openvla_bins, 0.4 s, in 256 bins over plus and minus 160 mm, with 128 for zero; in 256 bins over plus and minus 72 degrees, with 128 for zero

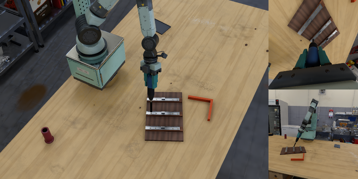R 83 -25 1698, 3 89 45, 75 28 -60, 36. Camera 1465, -6 -64 -77

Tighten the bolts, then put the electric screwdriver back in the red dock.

126 116 116 144 128 127 70
